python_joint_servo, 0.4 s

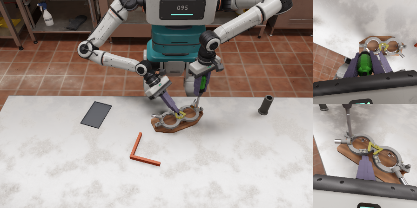R joints 32 46 -67 122 -152 44 25, 428 -23 25, 48 59 -64, 78 -63 0, 0. L joints 118 21 -118 101 -66 70 104, 429 73 165, 0 0 -100, 56 -83 0, 33. Torso joints 324. Base. Camera 1245 -138 984, -67 2 -74, 2 100 0
right.servo_j([0.558, 0.794, -1.169, 2.137, -2.658, 0.772, 0.436])
right.gripper.move(0.000)
left.servo_j([2.055, 0.366, -2.052, 1.768, -1.152, 1.224, 1.807])
left.gripper.move(0.033)
torso.move(0.324)
base.move(0.000, 0.000, 0.000)

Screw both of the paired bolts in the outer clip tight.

right.servo_j([0.559, 0.786, -1.182, 2.116, -2.647, 0.788, 0.431])
left.servo_j([2.048, 0.363, -2.056, 1.764, -1.157, 1.220, 1.806])
left.gripper.move(0.010)
